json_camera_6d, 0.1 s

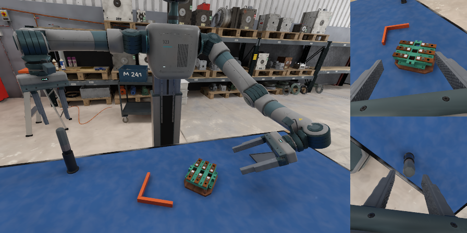R -450 6 601, -3 90 44, -70 29 -65, 56. L 247 163 605, -88 38 28, 10 -43 90, 110. Base. Camera 551, 4 -90 -44
{"right": {"position": [-0.450, 0.006, 0.601], "rotation": [0.713, 0.329, -0.619, -0.700, 0.292, -0.652], "gripper": 0.056}, "left": {"position": [0.247, 0.163, 0.605], "rotation": [-0.464, -0.819, -0.336, 0.100, -0.426, 0.899], "gripper": 0.110}, "base": [0.000, 0.000, 0.000]}

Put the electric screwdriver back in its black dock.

{"done": true}
